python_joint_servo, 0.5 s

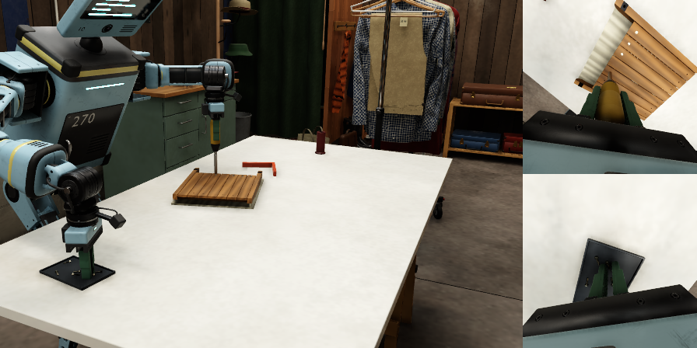R joints 99 59 -86 70 85 -75 164, 547 -498 775, 0 0 -100, 45 -89 0, 10. L joints 116 54 -83 120 92 -95 -74, 438 234 940, 0 0 -100, 65 -76 0, 34. Torso joints 394. Base. Camera 1361 -1259 1328, -43 86 -29, 89 45 2
right.servo_j([1.726, 1.038, -1.499, 1.217, 1.488, -1.313, 2.855])
right.gripper.move(0.010)
left.servo_j([2.021, 0.937, -1.454, 2.095, 1.598, -1.654, -1.284])
left.gripper.move(0.034)
torso.move(0.394)
base.move(0.000, 0.000, 0.000)

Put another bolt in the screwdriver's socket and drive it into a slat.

right.servo_j([1.723, 1.036, -1.500, 1.214, 1.487, -1.308, 2.854])
right.gripper.move(0.000)
left.servo_j([2.024, 0.937, -1.466, 2.086, 1.598, -1.644, -1.292])
left.gripper.move(0.025)
